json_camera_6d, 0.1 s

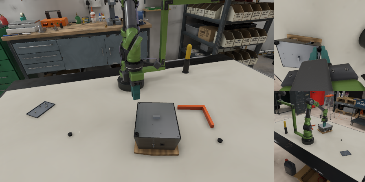R -5 17 634, 4 83 55, -26 -52 81, 16. Camera 505, -4 -83 -56
{"arm": {"position": [-0.005, 0.017, 0.634], "rotation": [-0.965, 0.174, -0.196, -0.259, -0.524, 0.812], "gripper": 0.016}}

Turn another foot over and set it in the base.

{"arm": {"position": [0.004, 0.025, 0.642], "rotation": [-0.966, 0.175, -0.191, -0.255, -0.525, 0.812], "gripper": 0.011}}
